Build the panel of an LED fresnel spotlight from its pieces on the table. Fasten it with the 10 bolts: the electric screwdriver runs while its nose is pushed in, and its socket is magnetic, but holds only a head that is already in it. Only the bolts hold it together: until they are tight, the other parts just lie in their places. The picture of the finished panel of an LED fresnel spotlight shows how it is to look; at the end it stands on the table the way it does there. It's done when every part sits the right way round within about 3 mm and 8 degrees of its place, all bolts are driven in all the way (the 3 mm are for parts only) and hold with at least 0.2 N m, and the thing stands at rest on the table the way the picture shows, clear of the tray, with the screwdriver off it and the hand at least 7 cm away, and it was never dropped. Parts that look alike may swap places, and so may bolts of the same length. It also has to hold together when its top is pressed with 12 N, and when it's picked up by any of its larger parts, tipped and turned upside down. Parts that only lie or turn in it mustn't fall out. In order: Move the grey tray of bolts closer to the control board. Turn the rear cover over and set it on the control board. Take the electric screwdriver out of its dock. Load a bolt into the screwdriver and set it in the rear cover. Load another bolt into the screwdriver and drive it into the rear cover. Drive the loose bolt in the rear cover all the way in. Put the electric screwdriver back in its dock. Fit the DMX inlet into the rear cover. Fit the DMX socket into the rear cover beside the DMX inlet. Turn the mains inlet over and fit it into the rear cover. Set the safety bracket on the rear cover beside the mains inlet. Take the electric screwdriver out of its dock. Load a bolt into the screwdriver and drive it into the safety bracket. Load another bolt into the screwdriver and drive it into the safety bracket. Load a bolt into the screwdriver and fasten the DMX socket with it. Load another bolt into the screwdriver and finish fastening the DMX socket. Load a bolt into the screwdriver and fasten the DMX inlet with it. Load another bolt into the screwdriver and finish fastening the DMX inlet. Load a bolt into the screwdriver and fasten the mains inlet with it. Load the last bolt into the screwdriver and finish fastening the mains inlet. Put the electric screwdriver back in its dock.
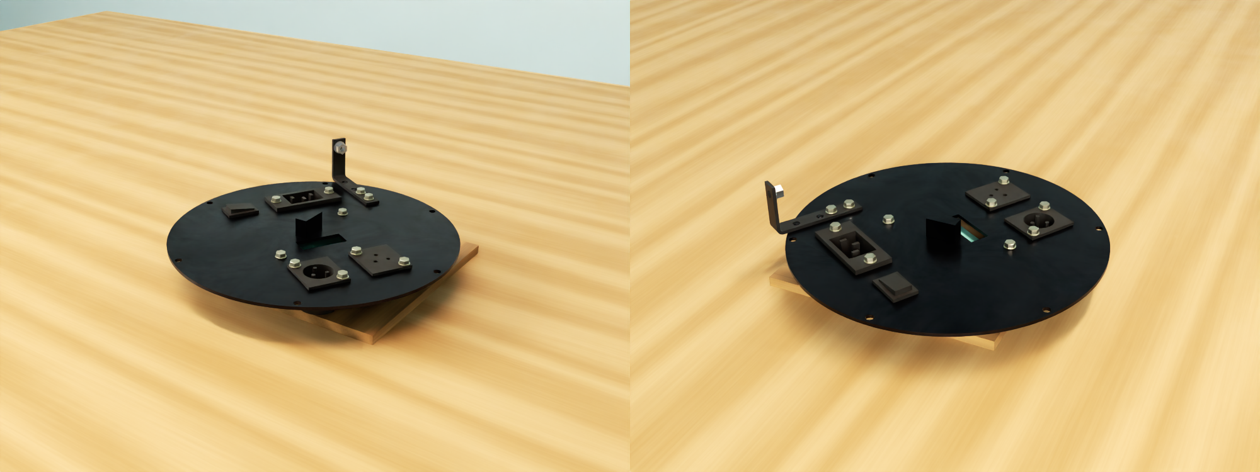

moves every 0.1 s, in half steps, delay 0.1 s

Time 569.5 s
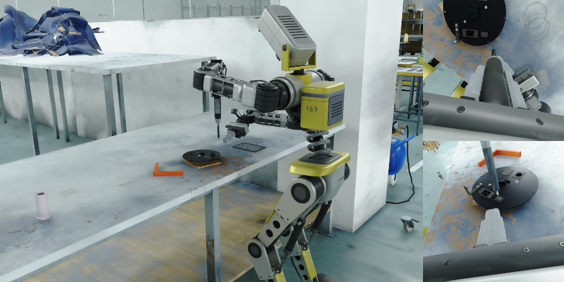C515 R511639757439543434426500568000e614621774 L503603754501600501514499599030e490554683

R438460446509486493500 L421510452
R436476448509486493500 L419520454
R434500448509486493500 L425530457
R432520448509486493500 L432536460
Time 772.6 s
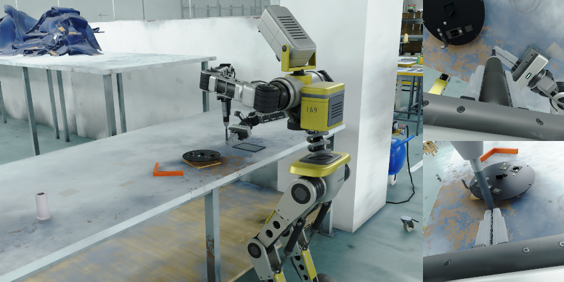C515 R516644762435539435429501571001e621604788 L517610762500600499557501582030e498557693

L498500500500614498500
L498500502500594498500
L500498502502514500500
L502498502502432500500
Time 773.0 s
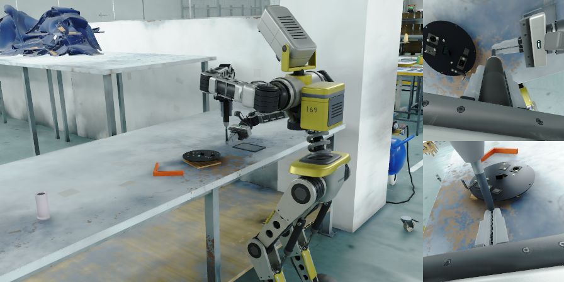C515 R516644762435539435429501571002e621604788 L516610762500600499595500530030e498558693

L500498500502392500500
L500498500502384500500
L500498500500386500500
L500498502500396500500
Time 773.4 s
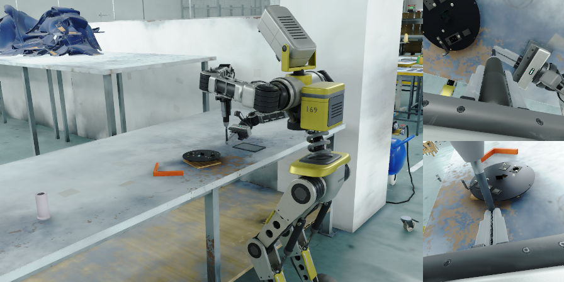C515 R516644762435539435429501571001e621604788 L517610762501600500542500591030e498557692

L498498500500436500500
L498498500500476500500
hold
hold
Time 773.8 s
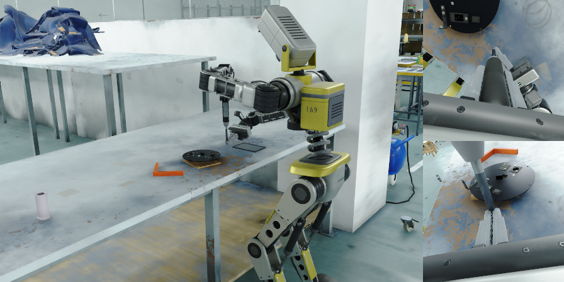C515 R516644762435539435429501571001e621604788 L516610762502600500514500599030e498557692

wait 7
L500498500
hold
hold
hold
R500500498502500500515
R500500498502500500513
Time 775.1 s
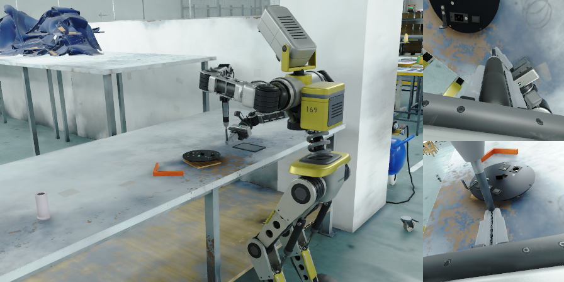C515 R516644762435539435429500571002e621604788 L516610762502600500514500599030e498557692

R500500500500500500500
hold
L500496498
L500490496
L495482491
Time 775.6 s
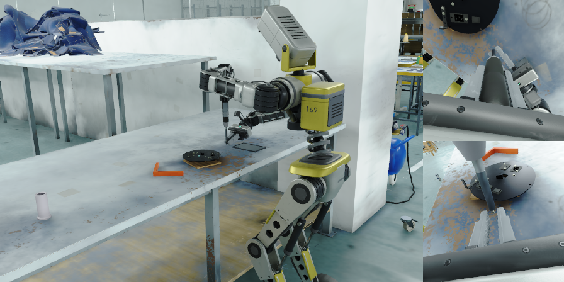C515 R516645762435539435429500571014e621604788 L516610762501600500514500599030e498557692

R498496498 L488476480
R493490493502498500486 L480474465
R482478482504496498500 L472476446
R469466470504492496500 L465484435
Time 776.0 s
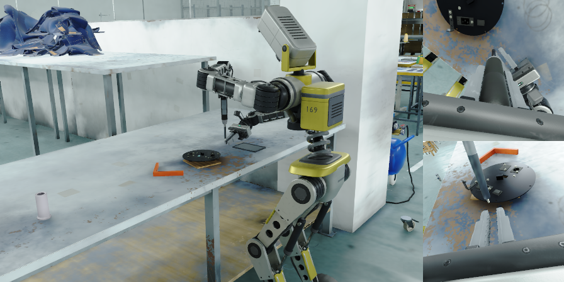C515 R515643761436540435429500570000e619603789 L513605757501600500514499599030e492554685

R455458456507490495500 L458500429
R446460445509488493500 L456516428500500500500
R443472441509486493500 L460532433
R441488441509486493500 L464538443
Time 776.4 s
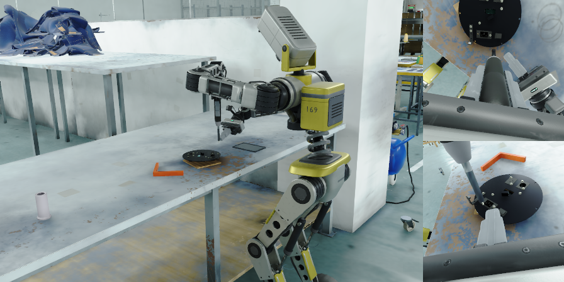C515 R505635751443546432423499564000e606599789 L504606741501600501514499599030e482556670

R439510440509486493500 L475538457
R439528440509486493500 L483530472
R444544445509486493500 L492518485
R453550452509488495500 L499508494
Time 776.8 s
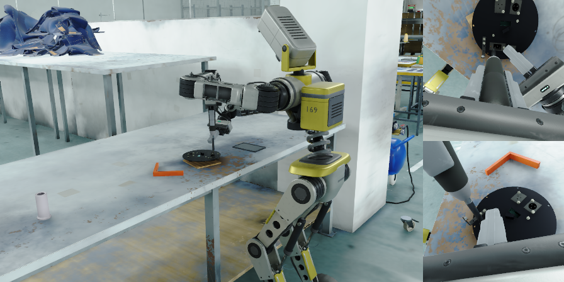C515 R493637739452553430417500556000e591599785 L499614733501600501514499599030e479559663

R468548464506492497500 L500502500
R479542477504496498500
R489530489502498498500 L500498500
R496518496
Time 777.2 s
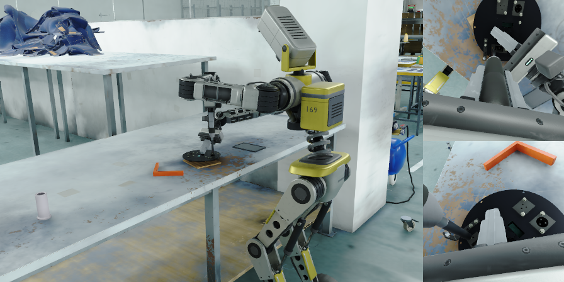C515 R485648731459558429413500550000e578602774 L499615733501600501514499599030e479559663

R498510500 L500498500
R500506500
R500504500
hold
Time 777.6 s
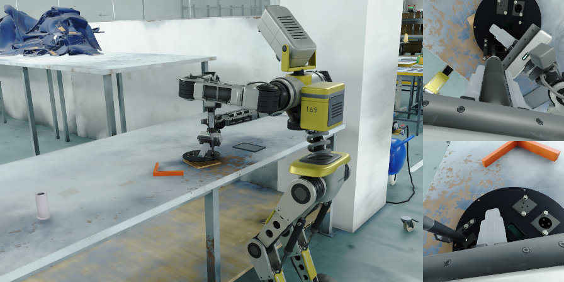C515 R485650731460558429413500550000e577602773 L499615733501600501514499599030e479559663

hold
hold
hold
hold
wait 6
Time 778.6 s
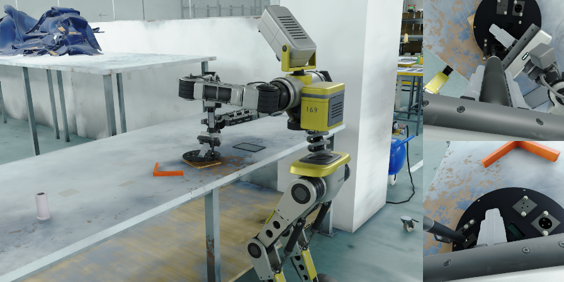C515 R485650731459557429413500550000e577602773 L499615733501600501514499599030e479559663

hold
hold
hold
hold
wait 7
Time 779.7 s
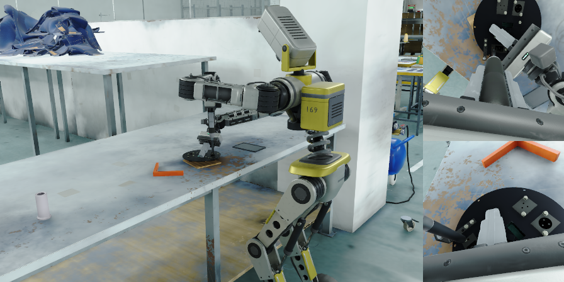C515 R485650731459557429413500550000e577602773 L499615733501600501514499599030e479559663

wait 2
L500502498
L498508496
L498510496
L500508496
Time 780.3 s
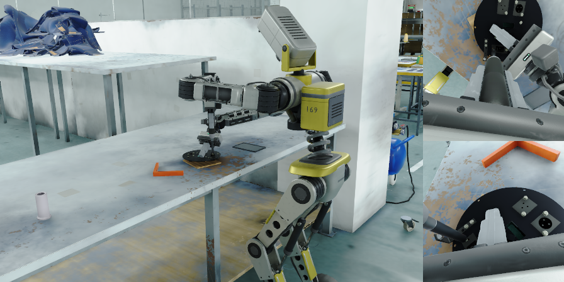C515 R485650731459557429413500550000e577602773 L499616732501600501514499599030e478560662

L498506500
L496502502
L498498500
L503498494
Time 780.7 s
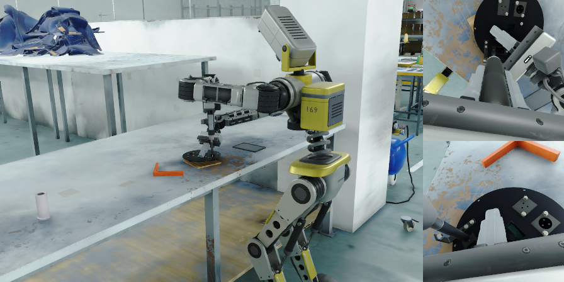C515 R485650731459557429413500550000e577602773 L498617732501600501514499599030e478561662

L504498496
L505498505e504492504
Re500496504 L501498506
L494498503
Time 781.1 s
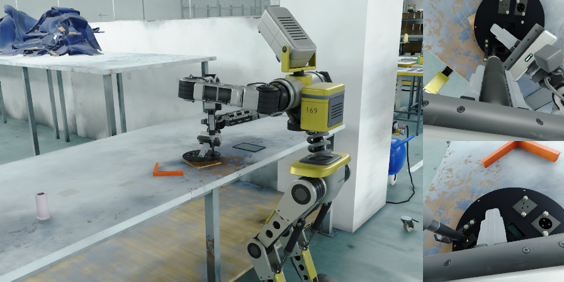C515 R485650730459557429413500550000e577603774 L499617732501600500514499599030e478560662

L494500497
L501502494
L504500496
L504498504
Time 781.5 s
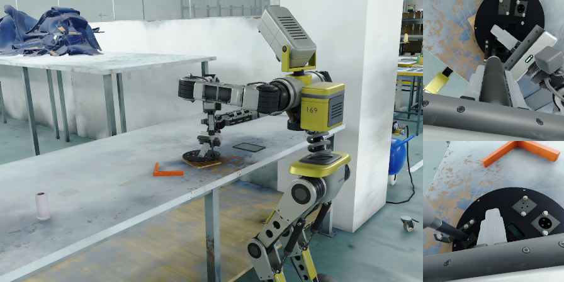C515 R485650731459557429413500550000e577602774 L499618731501600501514499599030e478559662

L500498504
L496498500
L498500496
L504500496
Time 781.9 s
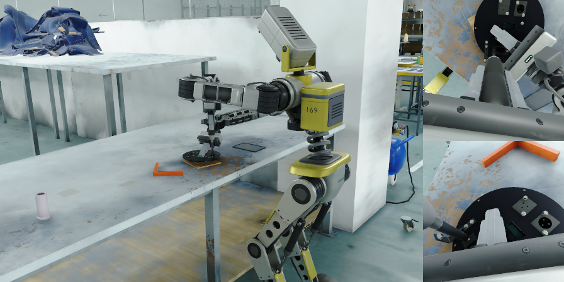C515 R485650731459557429413500550000e577602774 L499618732501600501514499599030e478559662

L504500500
L500500504
hold
L496500498
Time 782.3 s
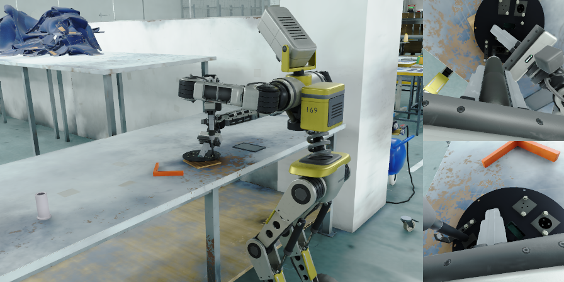C515 R485650731459557429413500550000e577602774 L499618732501600500514499599030e478559662

hold
L500500500
hold
hold
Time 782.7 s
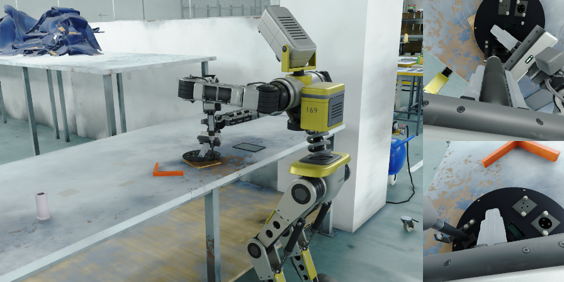C515 R485650731459557429413500550000e577602774 L499618732501600501514499599030e478560662

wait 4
L502498500
L502500500
hold
L502504500
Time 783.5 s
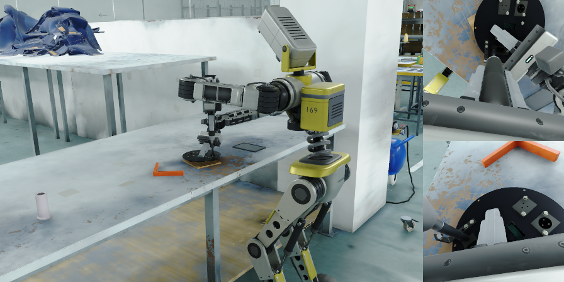C515 R485650731459557429413500550000e577602774 L499618732501600501514499599030e478560662

L502506500
L500506500
L500508500
L500510500
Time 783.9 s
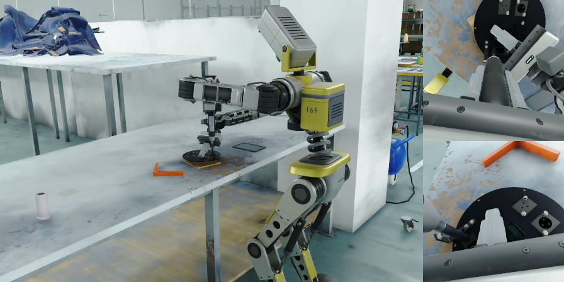C515 R485650731459558429413500550000e577602774 L499619732501600501514499599030e478560662

L500510498
L500510498
L500510500
hold
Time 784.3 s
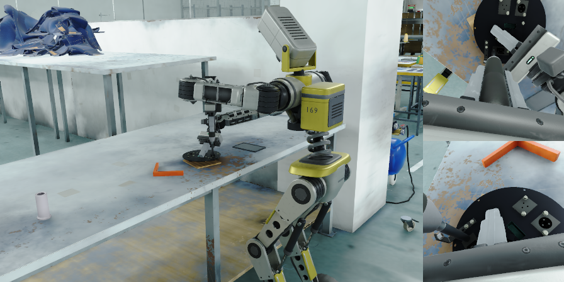C515 R485650731459558429413500550000e577602774 L499620732501600501514499599030e478560662

hold
hold
L500510500
hold
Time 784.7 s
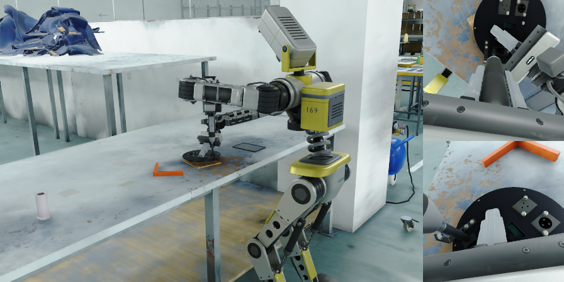C515 R485650731459558429413500550000e577602774 L499620732501600501514499599030e478561662

hold
hold
hold
hold
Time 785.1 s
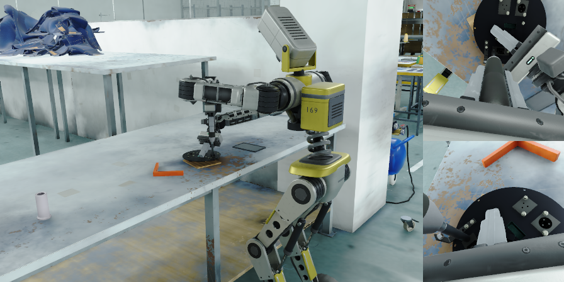C515 R485650731459558429413500550000e577602774 L499620732501600500514499599030e478561662

hold
hold
L500510500
hold
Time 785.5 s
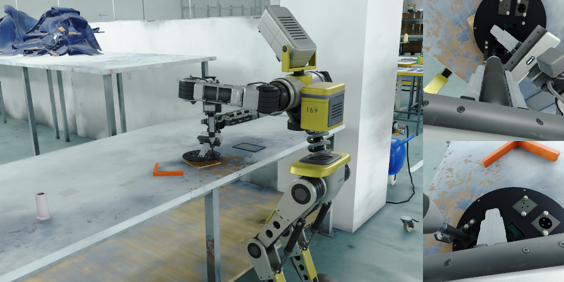C515 R485650731459558429413500550000e577602774 L499620732501600500514499599030e478561662

hold
hold
hold
L500510500
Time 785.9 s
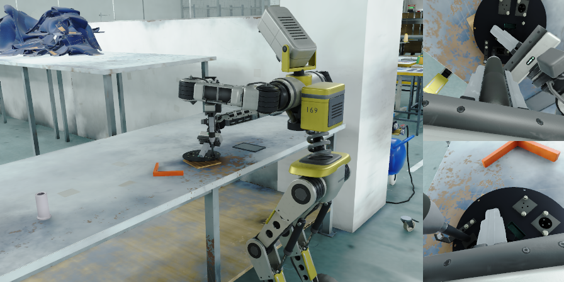C515 R485650731459558429413500550000e577602774 L499620732501600500514499599030e478561662

hold
hold
hold
L500510500
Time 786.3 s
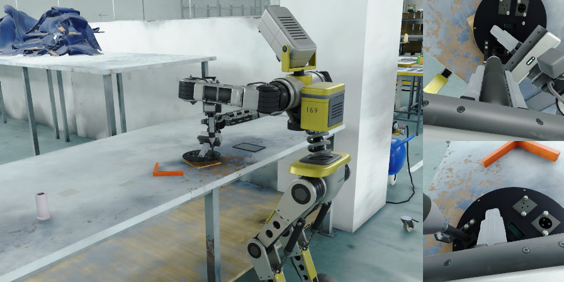C515 R485650731459558429413500550000e577602774 L499620732501600500514499599030e478561662

hold
hold
hold
L498510500
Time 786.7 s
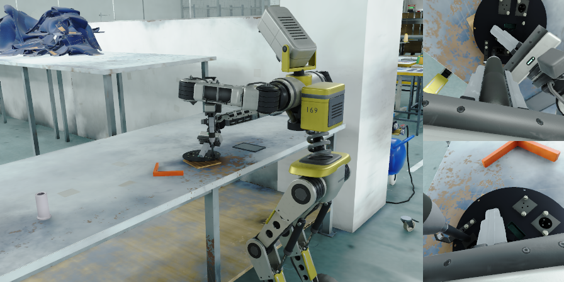C515 R485650731459558429413500550000e577602774 L499620732501600500514499599030e478561662

hold
hold
L500510500
hold
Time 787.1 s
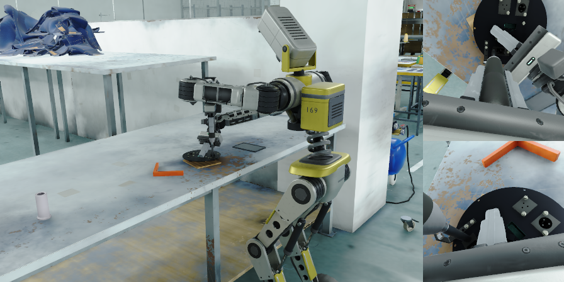C515 R485650731459558429413500550000e577602774 L499621732501600501514499599030e478561662

hold
hold
hold
hold
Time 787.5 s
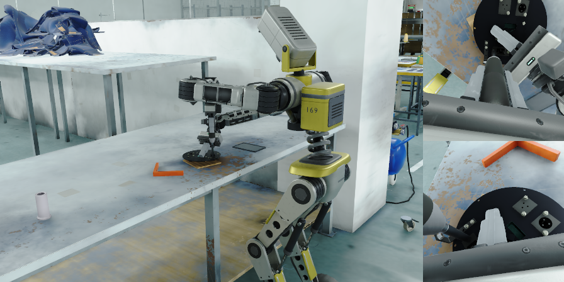C515 R485650731459558429413500550000e577602774 L499621732501600500513499599030e478561662

hold
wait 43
L500508500
L500506500
L500502500
